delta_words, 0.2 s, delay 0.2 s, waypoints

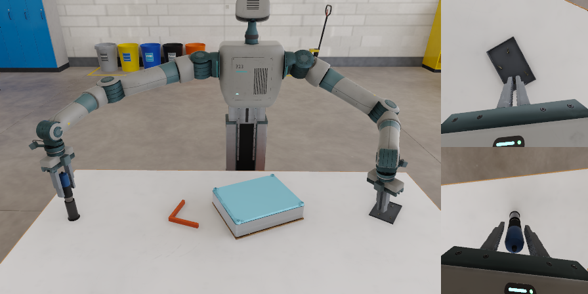R -622 753 1097, 1 100 0, 27 0 96, 56. L 666 857 1104, 18 98 11, 51 0 -86, 9. Base. Camera 896, 0 46 89, 100 1 0

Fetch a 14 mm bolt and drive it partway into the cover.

R right 0 close 40 L up 1 cw 1 open 1 B499501501
